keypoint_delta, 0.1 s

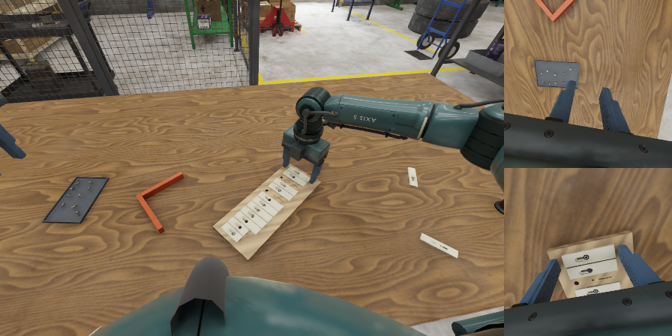R 135 459 432, 0 100 0, 73 0 -69, 82. L -396 244 251, 1 100 0, -19 0 -98, 34. Base. Camera 488, 0 72 69, 100 0 0

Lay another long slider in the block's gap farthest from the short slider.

R522476498502499510498501494 L500500500 B500500500
